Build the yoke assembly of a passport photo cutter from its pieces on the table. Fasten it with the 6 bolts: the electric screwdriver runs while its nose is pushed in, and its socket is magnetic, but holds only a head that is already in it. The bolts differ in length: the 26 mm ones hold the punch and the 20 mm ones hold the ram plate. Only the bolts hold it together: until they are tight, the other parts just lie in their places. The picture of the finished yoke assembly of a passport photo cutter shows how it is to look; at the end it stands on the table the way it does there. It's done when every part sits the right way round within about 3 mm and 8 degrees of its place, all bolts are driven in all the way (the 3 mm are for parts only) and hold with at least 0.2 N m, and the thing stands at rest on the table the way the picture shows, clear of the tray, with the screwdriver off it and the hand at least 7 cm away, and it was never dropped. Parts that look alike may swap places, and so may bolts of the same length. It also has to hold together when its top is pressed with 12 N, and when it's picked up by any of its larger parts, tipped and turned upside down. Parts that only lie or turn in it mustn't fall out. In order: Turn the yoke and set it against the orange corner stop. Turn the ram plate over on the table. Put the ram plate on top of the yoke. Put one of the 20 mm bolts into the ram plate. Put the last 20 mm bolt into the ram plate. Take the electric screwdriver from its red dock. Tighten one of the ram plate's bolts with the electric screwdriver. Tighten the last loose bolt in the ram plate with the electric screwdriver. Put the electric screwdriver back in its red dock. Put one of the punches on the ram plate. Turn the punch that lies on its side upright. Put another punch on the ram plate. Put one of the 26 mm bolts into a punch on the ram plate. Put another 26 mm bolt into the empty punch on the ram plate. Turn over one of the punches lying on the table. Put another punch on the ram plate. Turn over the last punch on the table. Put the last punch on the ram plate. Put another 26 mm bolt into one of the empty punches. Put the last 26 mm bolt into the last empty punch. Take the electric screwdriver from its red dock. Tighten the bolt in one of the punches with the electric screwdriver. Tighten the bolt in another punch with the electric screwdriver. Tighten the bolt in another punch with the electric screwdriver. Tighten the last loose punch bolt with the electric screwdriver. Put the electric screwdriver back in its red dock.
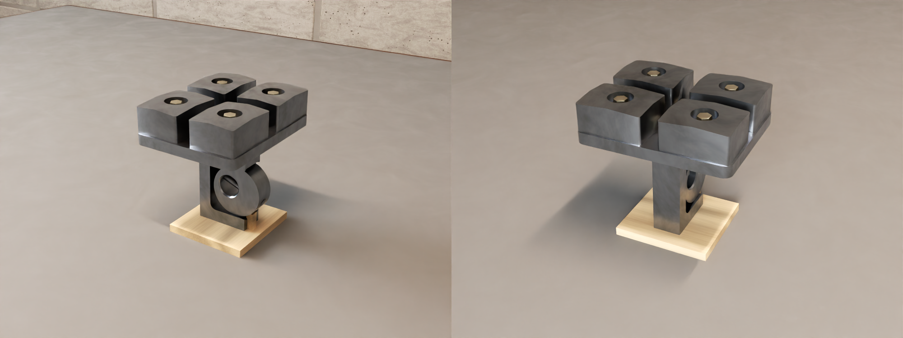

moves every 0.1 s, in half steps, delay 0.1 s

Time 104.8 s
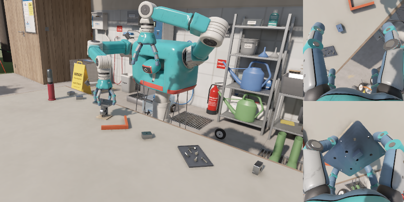C518 R440598528500600500539500592075t500454623i554500623m500543623r444500623e414533595 L495536496500600500433500574126t500573623i573500623m500427623r427500623e562500476

R501496503
hold
R501496503
R502496501
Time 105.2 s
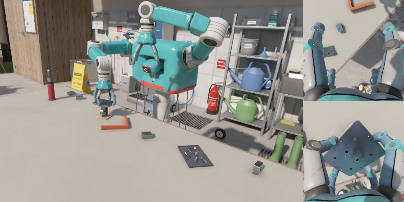C518 R440598528500600500539500592075t500454623i554500623m500543623r444500623e414533595 L495536496500600500433500574126t500573623i573500623m500427623r427500623e562500476

R502496501
R502496501
R502498501
hold
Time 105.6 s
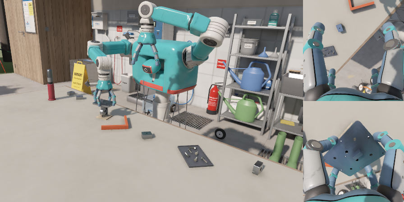C518 R440599528500600500539500592075t500454623i554500623m500543623r444500623e414534595 L495536496500600500433500574126t500573623i573500623m500427623r427500623e562500476

R502498501
hold
hold
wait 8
Rt500521496i461500494m500466490r540500494
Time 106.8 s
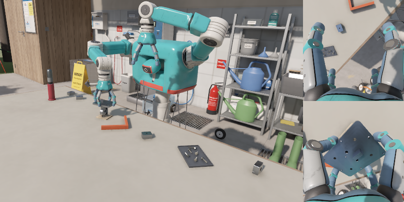C518 R440599528500600499539500592076t500454623i555500623m500543623r443500623e414534595 L495536496500600500433500574126t500573623i573500623m500427623r427500623e562500476

R502500501t500510499i481500500m500483497r520500500
Rt500499500i500500501m500500501r500500501
Rt500498500i501500500m500501500r498500500
Rt500497500i502500500m500503500r497500500
Rt500497500i503500500m500503500r497500500
Rt500488500i508500500m500514500r491500500
Rt500483500i516500500m500521500r487500500
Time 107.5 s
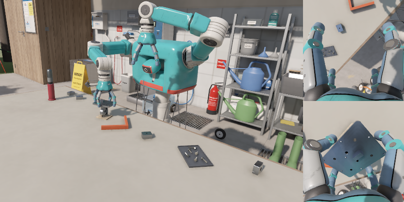C518 R440600528500600500539500592083t500450623i558500623m500547623r440500624e414534595 L495536496500600500433500574126t500573623i573500623m500427623r427500623e562500476

Rt500485500i511500500
Ri504500499r496500499
Ri496500500r502500500
Rm500501500r505500500
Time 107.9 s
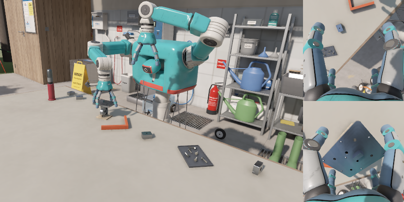C518 R440600528500600500539500592119t500434623i569500623m500566623r429500623e414534595 L495536496500600500433500574126t500573623i573500623m500427623r427500623e562500476

Rr504500500
R501482503
R501462503
R500450500
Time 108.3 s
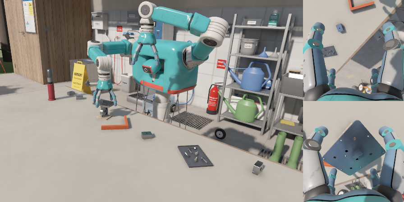C518 R440598528500600500539500592120t500433623i567500624m500567623r433500623e414534595 L495536496500600500433500574126t500573623i573500623m500427623r427500623e562500476

R500452500
R502464501
hold
R502494501
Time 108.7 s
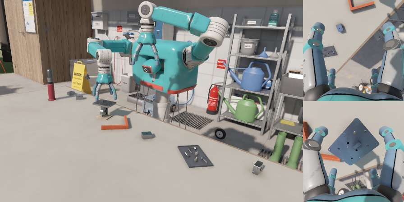C518 R440589528500600500539500592120t500433623i567500624m500567623r433500623e413529595 L495536496500600500433500574126t500573623i573500623m500427623r427500623e562500476

hold
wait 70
R501490503 Lt500493500i493500500m500507500r507500500
R498478506500502500500 Lt500488500i488500500m500512500r512500500
R490470520500514500500 L501494503t500489500i488500500m500512500r512500500
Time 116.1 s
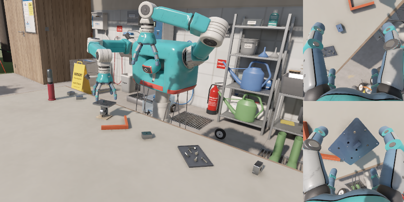C518 R440589528500600500539500592120t500433623i567500624m500567623r433500623e413529595 L495536496500600500433500574126t500571623i571500623m500429623r429500623e562500476

R479474550500534500500e464476542 L501492503t500491500i489500500m500511500r511500500
R467480575500552500500 L501492503t500494500i489500500m500511500r511500500
R460480587500560500500 L501492503t500494500i489500500m500511500r511500500
R456480590500562500500 L502490501t500495500i489500500m500511500r511500500
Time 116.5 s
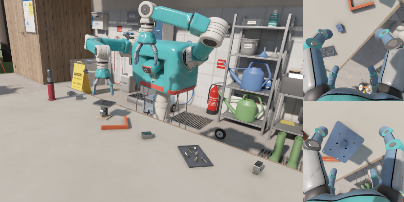C518 R436585538500600500559501581120t500433623i567500624m500567623r433500623e406525603 L495535496500600500433500574101t500558624i557500624m500443624r443500624e562500476

R456484592501564498500 L502492501t500494500i489500500m500511500r511500500
R458486591501564498500 L502492501t500493500i489500500m500511500r511500500
R458484591500562500500 Lt500492500i488500500m500512500r512500500
R458480591500562500500e476476596 L508498497500498500500t500491500i488500500m500512500r512500500
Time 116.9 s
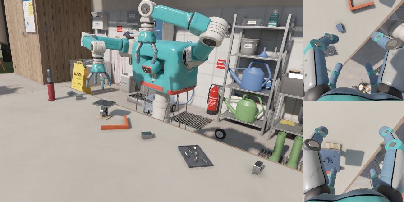C518 R426582557500600500589500545120t500433623i567500624m500567623r433500623e396522623 L495534496500600500433500574082t500551624i544500624m500456624r456500624e562500476

R458480591501564498500 L520512486500490500500t500491500i488500500m500512500r512500500
R458482587501562498500 L533530474500482500500t500490500i487500500m500513500r513500500
R459488583503558499500 L546554460500474500500t500488500i489500500m500511500r511500500
R464484570502550501500 L554562450500470500500t500487500i494500500m500506500r506500500
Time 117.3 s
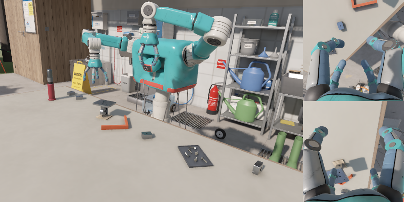C518 R416578576500600499600500500120t500433623i567500624m500567623r433500623e392518644 L499538493500600500428500569057t500540624i530500624m500470624r470500624e567500476

R475486553502538501500 L559564448500468500500t500487499i496500499m500504499r504500499
R485490533500524500500 L561564448500466500500t500493498i489500496m500511496r511500496
R492494514 L561566447498466499500t500484493i474500487m500526487r526500487
L561566447498468499500t500478487i466500477m500534477r534500477
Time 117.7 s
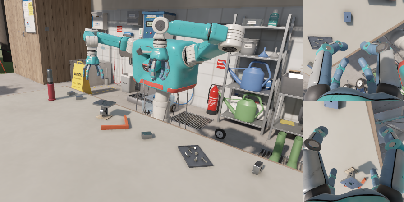C518 R410576588500600500596500471120t500433623i567500624m500567623r433500623e392516658 L511552482500600501413500550035t500526623i522500623m500478623r478500623e582506476

L560568450500468500500t500483491i476500485m500524485r524500485
R502496501 L560568450499468502500t500508506i517500508m500484508r483500508
L562566451499466502500
L562564451500466500500
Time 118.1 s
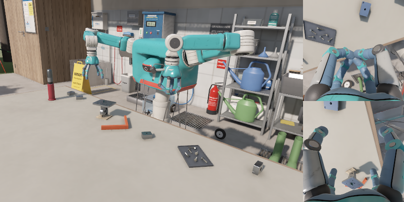C518 R410576588500600500595500470120t500433623i567500624m500567623r433500623e392516658 L524568471500600500404500527005t500511616i506500616m500492616r494500616e595509480

L563564449498468499500
L561564448498468499500
L559564448500468500500
L559566448500466500500
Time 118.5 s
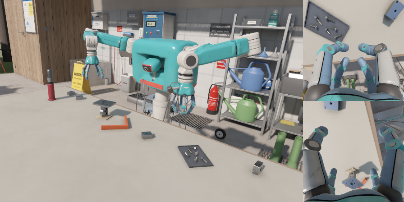C518 R410576588500600500595500470120t500433623i567500624m500567623r433500623e392516658 L537582460500600500400500503031t500522623i522500623m500478623r478500623e603511484

L561566448498466499500
L557564453498470499500
L547562460499476502500
L532556472499482502500
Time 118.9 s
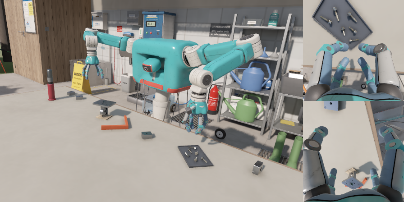C518 R410576588500600500595500470120t500433623i567500624m500567623r433500623e392516658 L550597449500600500402500478032t500523623i522500623m500478623r478500623e605513484

L516544487
L505530498
L502512501
hold
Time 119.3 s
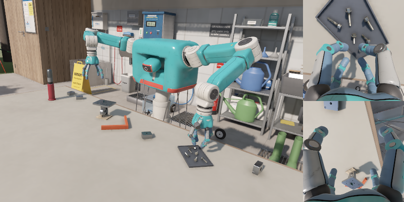C518 R410576588500600500595500470120t500433623i567500624m500567623r433500623e392516658 L554608445500600500404500471032t500523623i522500623m500478623r478500623e603517483

L499496502
hold
hold
hold
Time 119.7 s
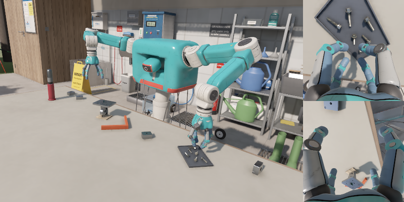C518 R410576588500600500595500470120t500433623i567500624m500567623r433500623e392516658 L554609445500600500404500471032t500523623i522500623m500478623r478500623e603517483

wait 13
L499498497t500494500i496500501m500505500r504500501
L496500494
L492504493t500494500i495500500m500506500r505500500
L492504493t500498499i497500499m500502499r503500499
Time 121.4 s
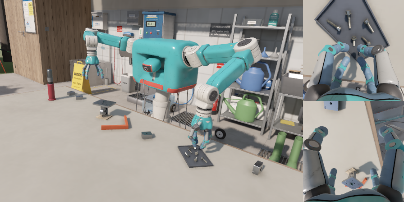C518 R410576588500600500595500470120t500433623i567500624m500567623r433500623e392516658 L553609444500600500404500471023t500518624i520500624m500481623r480500624e603517482

L495504492t500495498i492500497m500508497r508500497
L495504490t500494497i491500496m500508496r509500496
L495506490t500495498m500507497
L495504490
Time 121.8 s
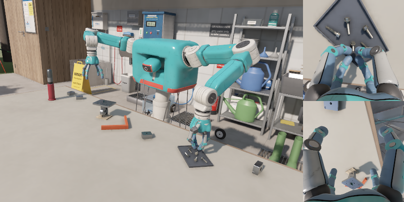C518 R410576588500600500595500470120t500433623i567500624m500567623r433500623e392516658 L552611442500600500404500471011t500512621i512500621m500488621r488500621e601519481

L495506492
L495508490i499500500m500501500r501500500
L497510492t500504502i506500503m500494503r494500503
L500514496r494500504
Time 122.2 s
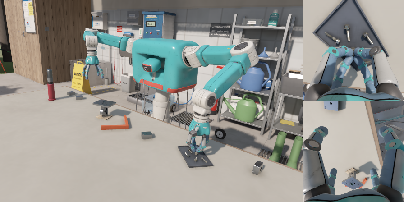C518 R410576588500600500595500470120t500433623i567500624m500567623r433500623e392516658 L551613439500600500404500471007t500511621i509500620m500490620r491500620e599521479

L500514500t500504502i505500503m500495503r495500503
L500508500
L500504500
L502502501
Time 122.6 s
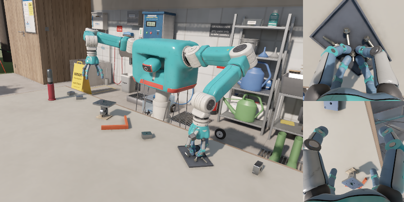C518 R410576588500600500595500470120t500433623i567500624m500567623r433500623e392516658 L550616439500600500404500471017t500515623i515500623m500485623r485500623e597523478

hold
L504500501
L506500500
L507498498
L507496498
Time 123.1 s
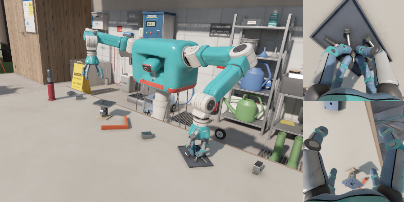C518 R410576588500600500595500470120t500433623i567500624m500567623r433500623e392516658 L551616439500600500404500471016t500515623i515500623m500486623r485500623e597523478

L507494498500498500500r499500500
L504494500500494500500m500499500
L497496501500492500500
L495500502500494500500
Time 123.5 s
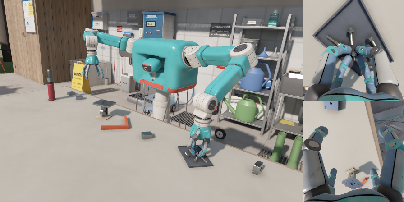C518 R410576588500600500595500470120t500433623i567500624m500567623r433500623e392516658 L552616439500600500405500468017t500515623i515500623m500485623r485500623e598523478

L497502501
L502502501500498500500
hold
hold
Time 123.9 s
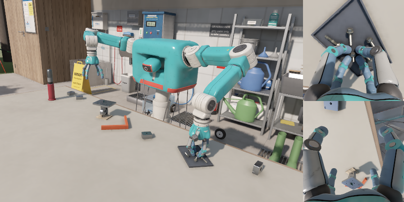C518 R410576588500600500595500470120t500433623i567500624m500567623r433500623e392516658 L551616439500600500406500466017t500515623i515500623m500485623r485500623e597523478

Lt500496500i497500500m500503500r503500500
Li496500500m500504500r504500500
L501504503t500496500i496500500
Lt500496500i496500500m500504500r504500500
Lt500496500i496500500m500504500r504500500
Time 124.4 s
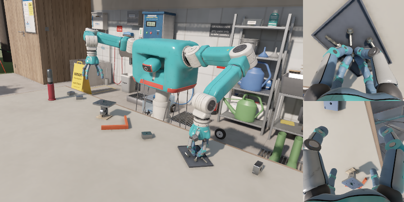C518 R410576588500600500595500470120t500433623i567500624m500567623r433500623e392516658 L551616439500600500406500466010t500511623i511500623m500488623r488500623e597523478

Lt500501500i496500500m500499500r504500500
Lt500498498i497500498m500503498r503500498
Lt500495497i493500496m500508496r507500496
hold
Lt500496498m500507497r506500497
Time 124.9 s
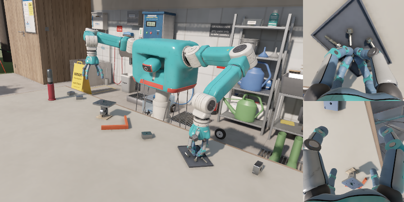C518 R410576588500600500595500470120t500433623i567500624m500567623r433500623e392516658 L551617439500600500406500466007t500510622i509500622m500489622r490500622e597523478

Li494500497m500506497
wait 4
L501490503
L501472503
L483458515496504505500
L460454536492508510500
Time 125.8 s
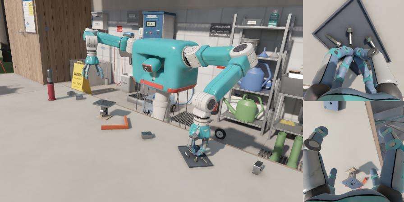C518 R410576588500600500595500470120t500433623i567500624m500567623r433500623e392516658 L551614439500600500406500466007t500509622i509500622m500490622r490500622e598522479

L439462553490510515500
L428474564488510519500
L425480567488510521500
L422480569486512520500
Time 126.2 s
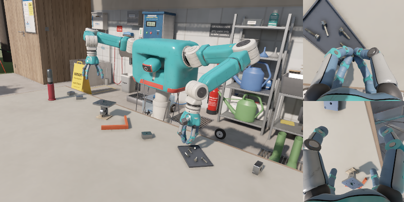C518 R410576588500600500595500470120t500433623i567500624m500567623r433500623e392516658 L539607449490599493405488473007t500509622i509500622m500490622r490500622e601518481

L422480569486512518500
L422478569486512518500
L422478569484512520500e473508485
L423480571484510520500
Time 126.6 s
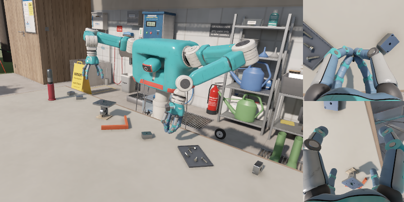C518 R410576588500600500595500470120t500433623i567500624m500567623r433500623e392516658 L521603463475595484405472483007t500509622i509500622m500490622r490500622e599519480

L425480572485510518500
L426482570485510518500t500496498
L424482569483510517500
L424478569483510517500
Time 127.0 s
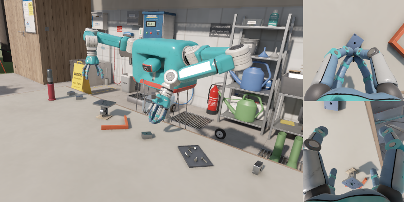C518 R410576588500600500595500470120t500433623i567500624m500567623r433500623e392516658 L504600478461589475409458495007t500509622i509500622m500490622r490500622e590524475

L424476569483510517500e416544478
Re500500500 L425478567483510517500
L423480571481510516500
L422480573480508518500
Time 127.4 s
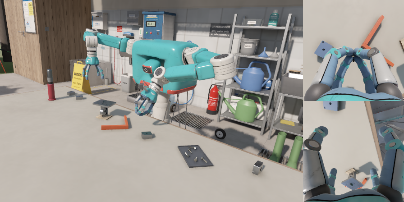C518 R410576588501600500595500470120t500433623i567500624m500567623r433500623e392517658 L487596492449579468415448508007t500509622i509500622m500490622r490500622e572534470

L425488572481508516500
L422484569479508515500
L423484567479508515500e385538533
L423482567481508516500e376488538
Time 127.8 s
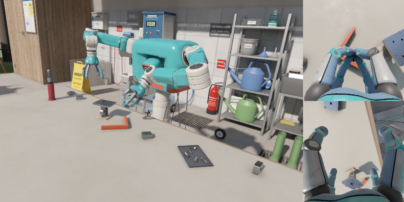C518 R410576588500600500595500470120t500433623i567500624m500567623r433500623e392516658 L469592507437567460423440521007t500509622i509500622m500490622r490500622e548546472

L423480567479508515500e361434549
L422478569479506515500e361420566
L425482567480506514500m500507497e381444576
L431482563480506512500e403466578
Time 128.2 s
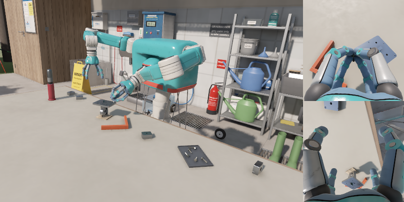C518 R410576588500600500595500470120t500433623i567500624m500567623r433500623e392515658 L452589521428552454431436535007t500509622i509500622m500490622r490500622e519537483

L452496546486504509500e433478562
L476512523e460484542
L493516508
L499506502500500500500
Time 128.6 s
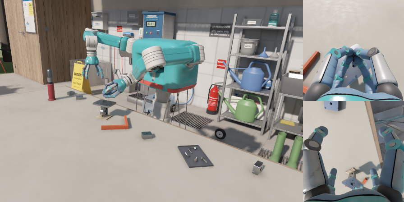C518 R410576588500600500595500470120t500433623i567500624m500567623r433500623e392516658 L440588530424542451437436544006t500509622i509500622m500490622r490500622e503531496

hold
hold
Li495500497
hold
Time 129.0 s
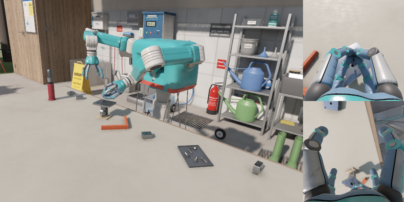C518 R410576588500600500595500470120t500433623i567500624m500567623r433500623e392516658 L440590531424542451437436544006t500509622i509500622m500490622r490500622e503532497

hold
hold
Li495501498
Lm500507496
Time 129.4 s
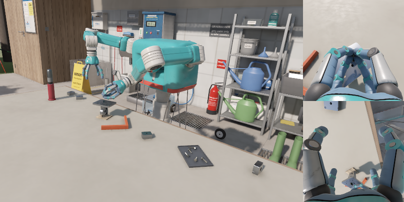C518 R410576588500600500595500470120t500433623i567500624m500567623r433500623e392516658 L440590531424542451437436544006t500509622i509500622m500490622r490500622e503532497

hold
Li495501498r505501498
Li495501498r505501498
Li495501498r505501498
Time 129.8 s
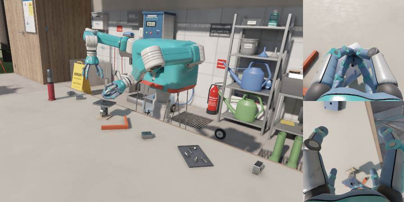C518 R410576588500600500595500470120t500433623i567500624m500567623r433500623e392516658 L440590531424542451437436544006t500510622i510500623m500490622r490500622e503532497

hold
hold
hold
L503498499501500498500
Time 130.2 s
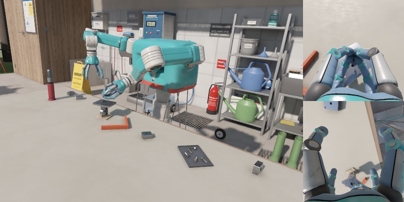C518 R410576588500600500595500470120t500433623i567500624m500567623r433500623e392516658 L440590530424542451437436544006t500510622i510500623m500490622r490500623e503532497

L505500498505500491500r505501498
L506500500506500490500i495501498r505501498
L506502502i495501497r505501497e500492500
L504504501i495501497r505501497
